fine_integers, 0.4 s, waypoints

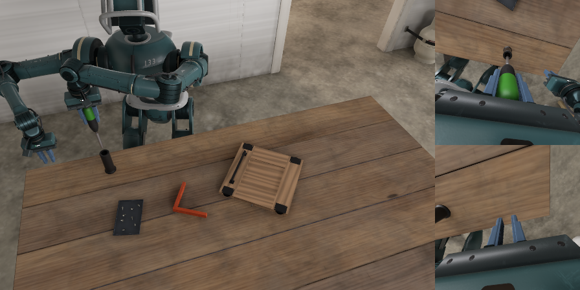R 390 -330 862, 0 0 -100, 35 -94 -1, 18. L 343 -120 1052, 0 0 -100, 38 -92 0, 32. Base. Camera 1171 401 1847, -68 -5 -73, -8 100 0
39047,-33046,86243,-30850,-5648,46,1773,34347,-11990,105165,-30780,-6119,-24,3196,0,0,0

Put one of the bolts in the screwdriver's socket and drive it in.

39042,-33046,86246,-30852,-5644,39,1773,34344,-11983,105264,-30784,-6119,-25,20,716,4,807
